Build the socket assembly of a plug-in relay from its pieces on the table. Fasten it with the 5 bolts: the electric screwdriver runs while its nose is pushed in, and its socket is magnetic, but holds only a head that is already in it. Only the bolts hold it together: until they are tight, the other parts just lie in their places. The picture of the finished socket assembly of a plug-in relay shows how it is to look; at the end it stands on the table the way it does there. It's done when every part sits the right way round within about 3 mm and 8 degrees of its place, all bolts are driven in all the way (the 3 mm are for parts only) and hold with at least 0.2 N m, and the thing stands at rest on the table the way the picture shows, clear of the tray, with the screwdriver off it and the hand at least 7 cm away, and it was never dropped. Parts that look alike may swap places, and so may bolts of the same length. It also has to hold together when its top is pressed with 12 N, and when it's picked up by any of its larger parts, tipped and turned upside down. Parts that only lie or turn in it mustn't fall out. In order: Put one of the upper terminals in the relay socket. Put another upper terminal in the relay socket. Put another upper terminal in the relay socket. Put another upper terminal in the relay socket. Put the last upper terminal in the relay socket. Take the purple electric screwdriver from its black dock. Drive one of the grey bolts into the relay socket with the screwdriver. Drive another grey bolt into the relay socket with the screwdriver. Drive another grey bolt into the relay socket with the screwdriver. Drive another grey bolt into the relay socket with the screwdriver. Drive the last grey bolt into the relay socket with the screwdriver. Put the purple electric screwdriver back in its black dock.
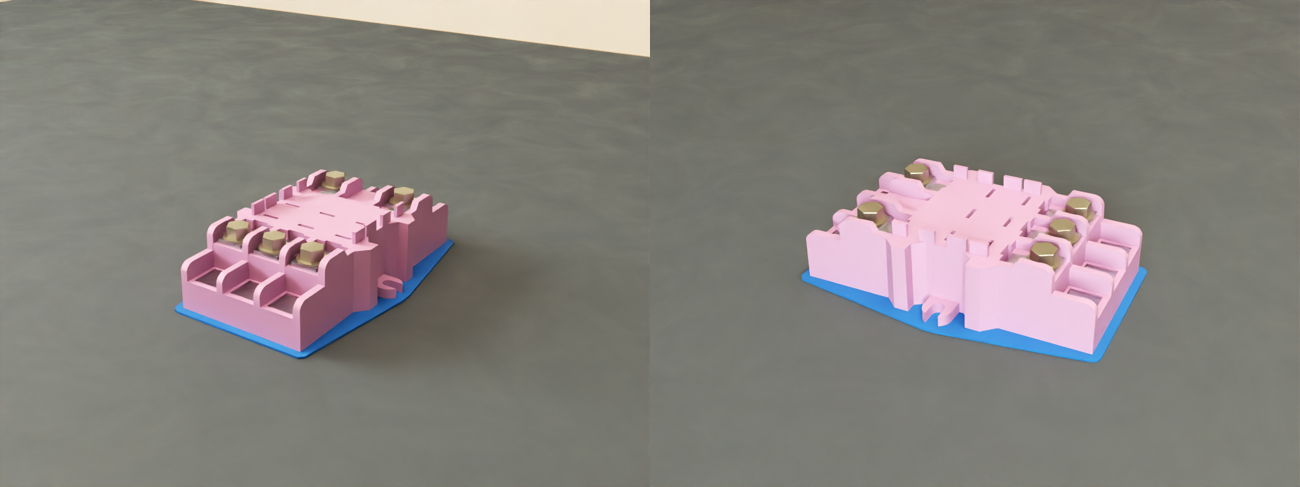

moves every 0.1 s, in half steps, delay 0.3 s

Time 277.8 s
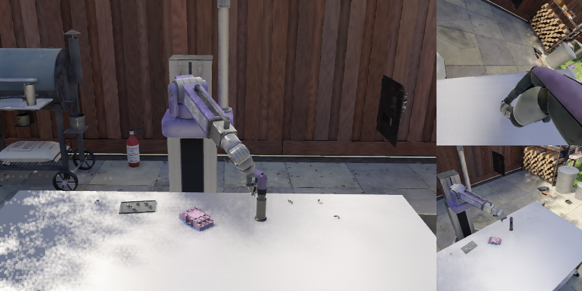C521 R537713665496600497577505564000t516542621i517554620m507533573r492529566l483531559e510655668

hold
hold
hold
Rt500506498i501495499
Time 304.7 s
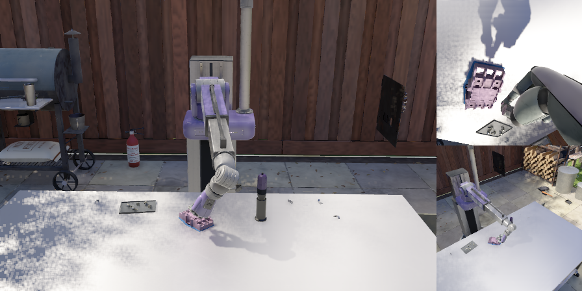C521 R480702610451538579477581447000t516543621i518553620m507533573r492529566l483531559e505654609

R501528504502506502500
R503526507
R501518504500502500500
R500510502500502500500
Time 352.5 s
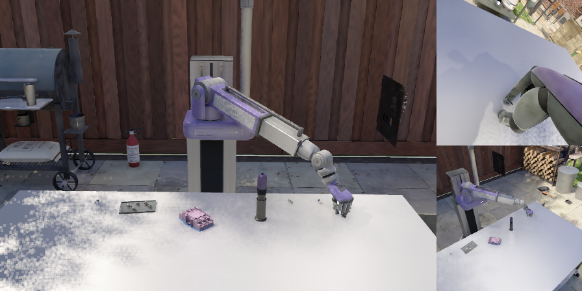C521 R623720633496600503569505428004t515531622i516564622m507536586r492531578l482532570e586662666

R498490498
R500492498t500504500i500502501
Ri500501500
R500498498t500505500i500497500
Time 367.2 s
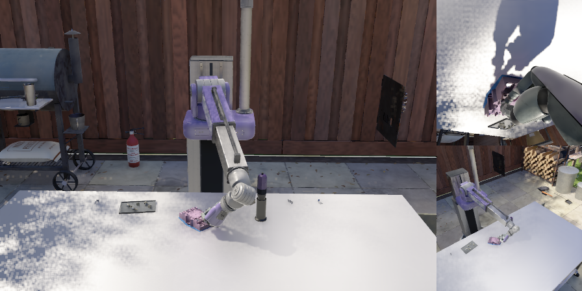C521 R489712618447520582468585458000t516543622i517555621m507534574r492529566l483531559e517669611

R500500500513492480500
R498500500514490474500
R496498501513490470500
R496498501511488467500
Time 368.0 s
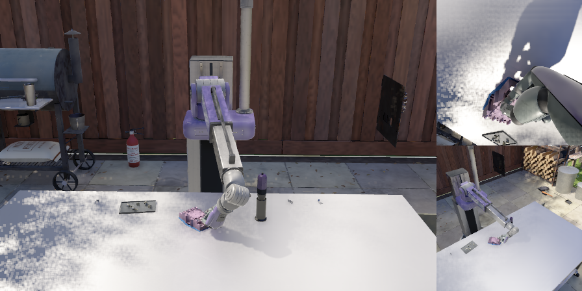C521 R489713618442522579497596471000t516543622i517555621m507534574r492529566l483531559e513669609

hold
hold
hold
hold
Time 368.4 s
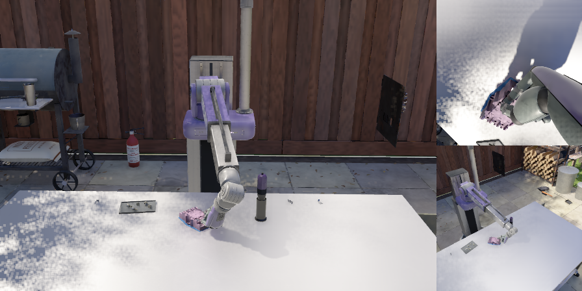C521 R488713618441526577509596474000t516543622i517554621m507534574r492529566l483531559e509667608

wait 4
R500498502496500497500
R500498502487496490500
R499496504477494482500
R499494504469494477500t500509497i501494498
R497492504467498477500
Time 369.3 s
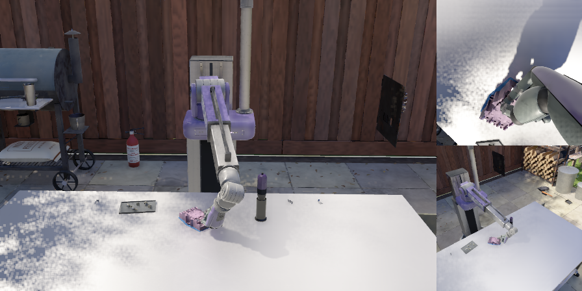C521 R489713618442527577509596473000t516543622i517554621m507534574r492529566l483531559e509666609

R498492502468500475500
R498492502470500473500
R498494502470500473500
R496492501470500475500t500504499i500496499
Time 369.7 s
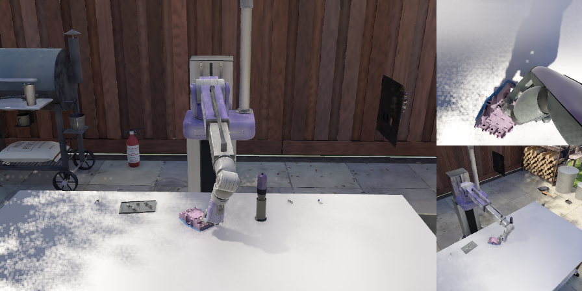C521 R489713618444548568523587457000t516545622i518553620m507533573r492529565l483531559e504659618

R498492502470500475500t500501500i500499500
R498492502470500475500t500500499i500501500
R498494500470500475500t500500499
R500498500475500480500t500503499i500498499
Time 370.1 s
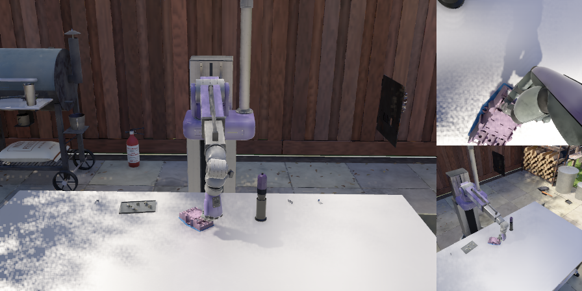C521 R489713617455571555538571440000t515545622i517553620m507533573r492529565l483531559e496653629

R500502502484500485500t500498500i500501500m500501503r500500503l500500502
R500504500491500493500t500494500i499505501m499501507r500499506l500499505
R500502500t500490500i499508502m499502507r500499507l499501508
R500496500t500494500i499504501m499502509r499502509l499501507
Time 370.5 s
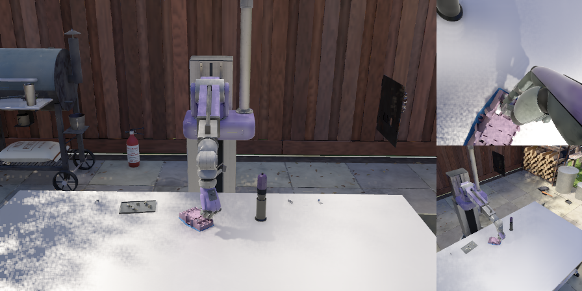C521 R489713617468586539548551428000t515544622i517554621m507533573r492529565l483531559e489650639

R500484500t500494500i499505501l499502506
R496472497t500495500i499504500m500501506r499502505
R493466495t500495500l500501503
R489470494
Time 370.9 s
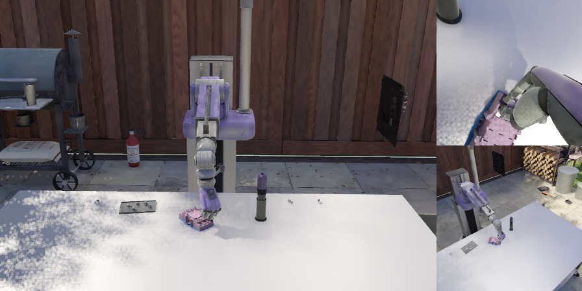C521 R490713616471589536549546426000t515537622i516561622m506535580r492529573l482531566e488651641

R492482497
R496492499
hold
hold
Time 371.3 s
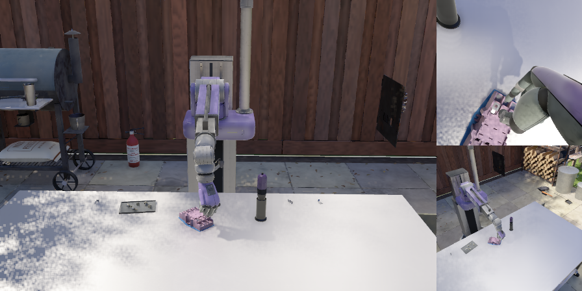C521 R489708615471589536549546426003t515531622i516564622m506536586r491531578l482532570e487646640

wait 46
R500496502
R500492502
R500492502
R500492502
hold
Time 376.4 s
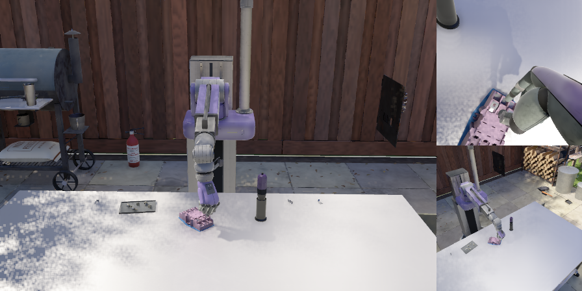C521 R488707615471589536549546426004t515531622i516564622m506536586r491531578l482532571e487645640

hold
hold
hold
hold
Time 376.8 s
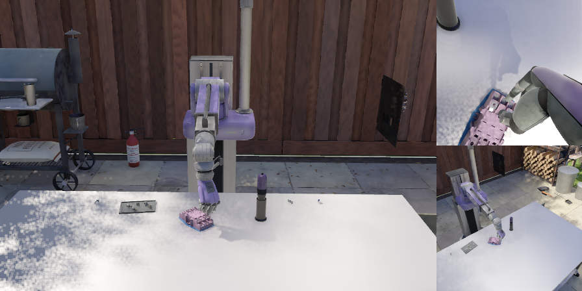C521 R489706615471589536549546426004t515531622i516564622m506536586r491531578l482532571e487644640

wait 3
B493500500
B478500500
B462500500
B452500500
B451500501
B458500501
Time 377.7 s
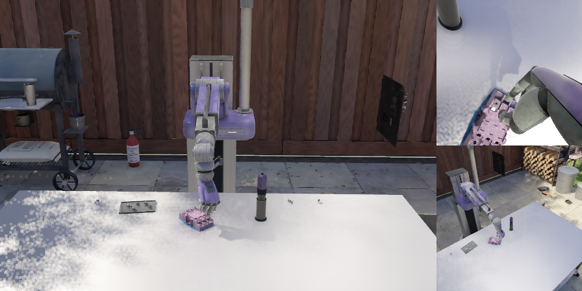C521 R489706618471588536549546426004t515531622i516564622m506536586r491531578l482532571e487644644

B472500500
hold
hold
hold
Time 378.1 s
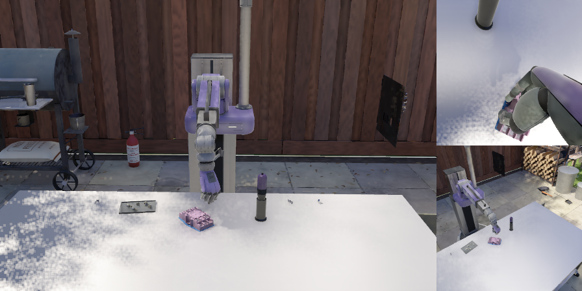C521 R489705638471589536549546426004t515531622i516564622m506536586r491531578l482532571e488644663

hold
hold
hold
hold
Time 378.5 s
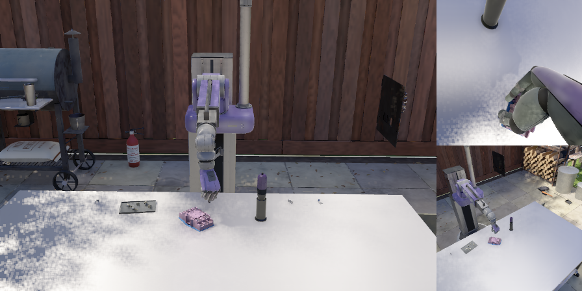C521 R489706640471589536549546426004t515531622i516564622m506536586r491531578l482532571e487644665

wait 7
R501496504
R508490513498498498500
R520482527496496497500
R534470544495496495500
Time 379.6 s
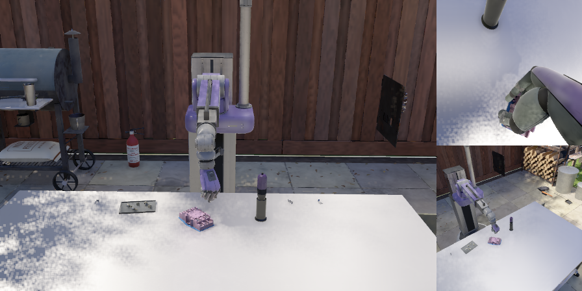C521 R489706640471589536549546426004t515531622i516564622m506536586r491531578l482532571e487644665

R548462556493494495500
R561462562491492493500
R572468558491490491500
R584478548492488489500
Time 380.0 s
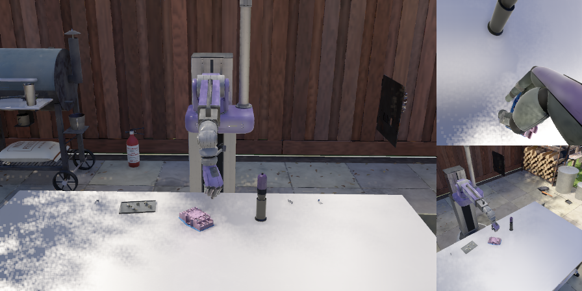C521 R493703645472590533551544426004t515531622i516564622m506536586r491531578l482532571e490642671

R592488535490488488500
R600498522490488488500
R605504513490488486500
R608506509490488486500
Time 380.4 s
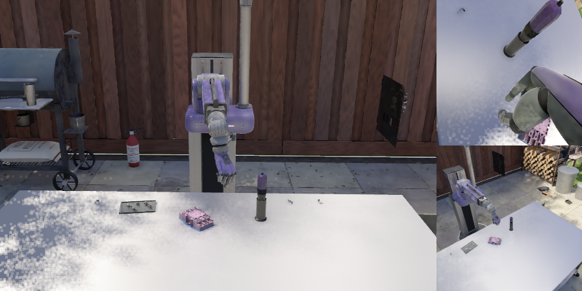C521 R508696656475593525559536427004t515531622i516564622m506536586r491531578l482532571e499637686

R606508511490490486500
R603508514490490486500
R601512516490488484500
R594518519490488484500
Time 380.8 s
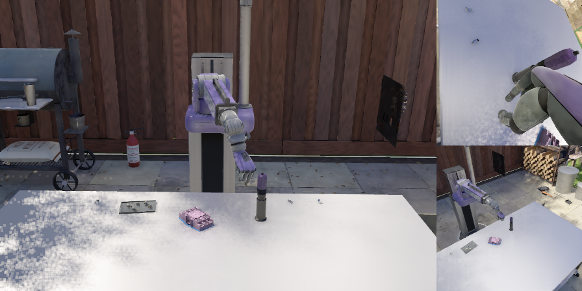C521 R529697659480597517567526431004t515531622i516564622m506536586r491531578l482532571e512638691

R586528518492490487500
R579536511492490489500
R573542501494490489500
R562546492496494489500
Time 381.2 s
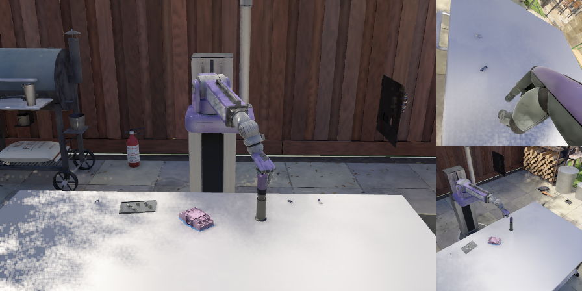C521 R550700662488599509574515435004t515531622i516564622m506536586r491531578l482532571e524642696

R549544487497496491500
R530532491
R513520496498498498500
hold
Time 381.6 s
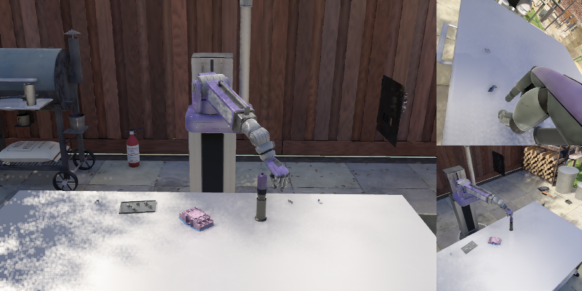C521 R565708662494600504579507439004t515531622i516564622m506536586r491531578l482532571e533650696

hold
hold
hold
hold
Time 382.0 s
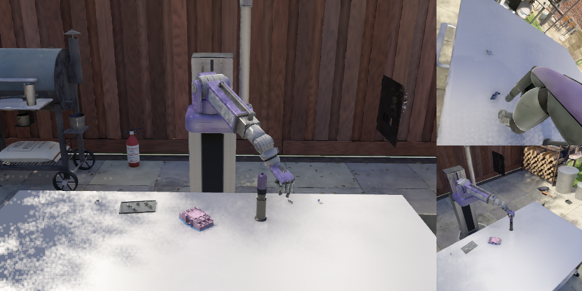C521 R569713661496600503580505440004t515531622i516564622m506536586r491531578l482532571e536654695

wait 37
R499506504500502500500
R505516509498504500500
R505522509
R503520505500502498500
R498516500
R498512500
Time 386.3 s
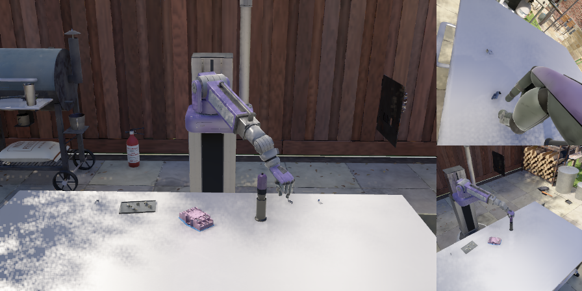C521 R570714662496600503579505439004t515531622i516564622m506536586r491531578l482532571e536656696

R500508502
R503502507
R505500509
R506498511
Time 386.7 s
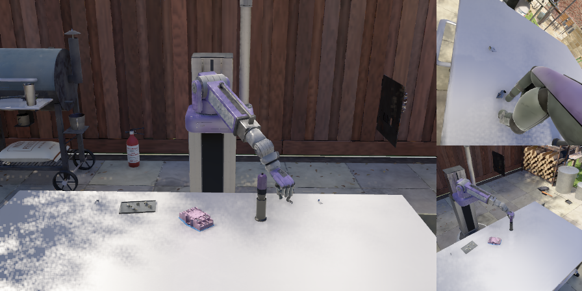C521 R570718662497600503579505438004t515531622i516564622m506536586r491531578l482532571e537659696

R506498511
R506498511
R505498509
R505496509
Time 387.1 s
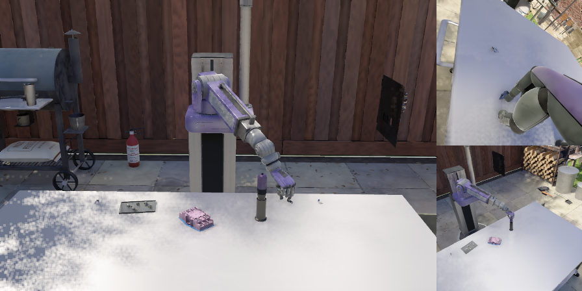C521 R571719664496600503579505438004t515531622i516564622m506536586r491531578l482532571e538659697

R505490509
R505484507
R501482504
R500484500
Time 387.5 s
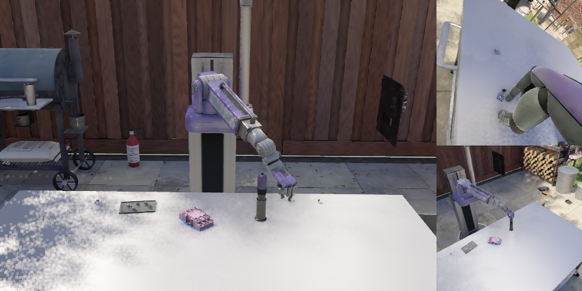C521 R573719665496600503579505438004t515531622i516564622m506536586r491531578l482532571e538659699

R501484496
R504482488
R506484485
R506490485
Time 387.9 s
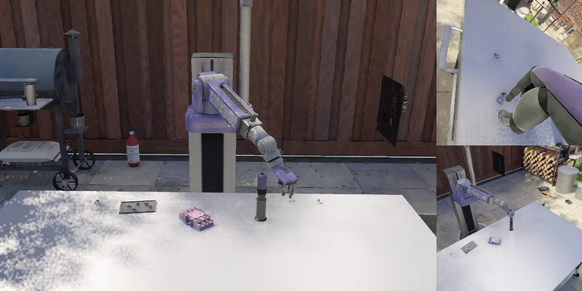C521 R574716666497600503579505438004t515531622i516564622m506536586r491531578l482532571e539657700

R506494491
hold
hold
hold
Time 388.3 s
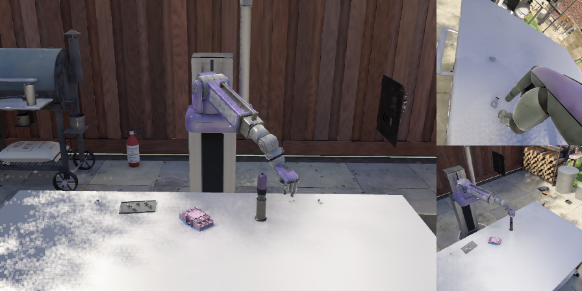C521 R575713664496600503579505438004t515531622i516564622m506536586r491531578l482532571e540655697

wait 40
R501506504500496500500
R506518513500490502500
R506522515500488502500
R502516511
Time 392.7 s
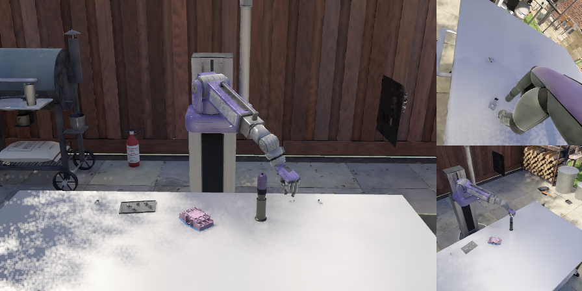C521 R575713663497600503579505438004t515531622i516564622m506536586r491531578l482532571e541655697

R500508502
R498506500
R498506500
R500506500
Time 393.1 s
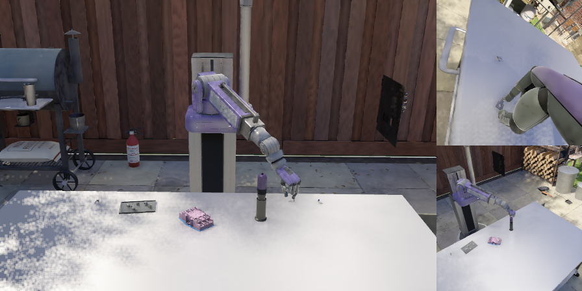C521 R576717665495600503582505443004t515531622i516564622m506536586r491531578l482532571e542658697

R504506501
R504506499
R505504497
R505504497i500499500
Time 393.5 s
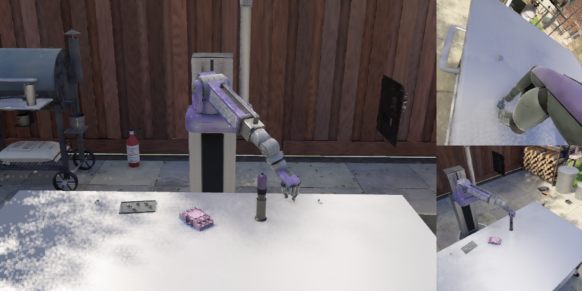C521 R577718665495600503582505443004t515531622i515564622m506536586r491531578l482532571e542659697

R507502497
R506502499
R507502497
R507500497
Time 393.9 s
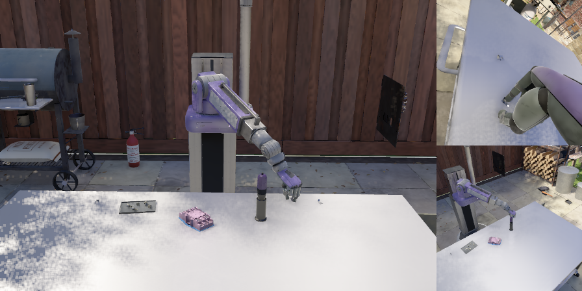C521 R578720664495600503582505443004t515531622i516564622m506536586r491531578l482532571e543660696

R505496497
R504494499
R502492498
R502490500t501504499i500503500l500500499
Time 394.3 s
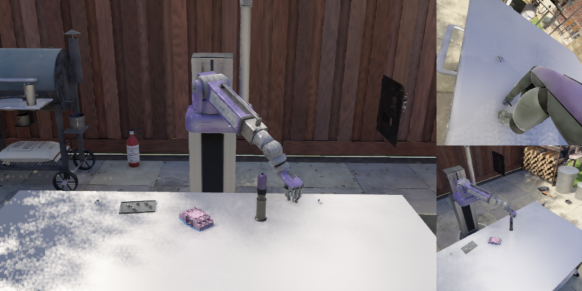C521 R580720664495600503582505443004t515531622i516564622m506536586r491531578l482532571e544661695

R500492500t501507498i501500500m500498496r501499496l501499497
R500494500i501498500l501499496
Ri500498500m500498496r500499496l502499496
R500498500m500498496r500499496l501499496
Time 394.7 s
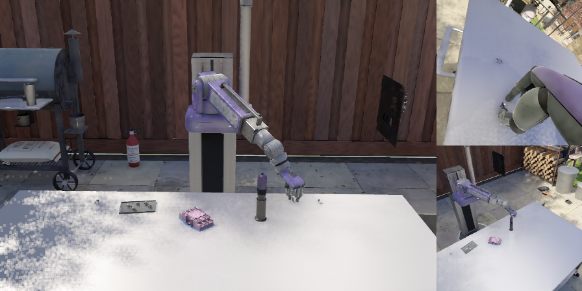C521 R580719663495600503582505443003t515533621i516565622m506536586r491531578l482532570e545660695

R500500500m500499496r500499496l501499496
R500500498t500501500i500499500m501499496r500499496
R500500498m501499496r500499496l500500498
R500498498t500502500i500499500m500499496r500500496l500500498
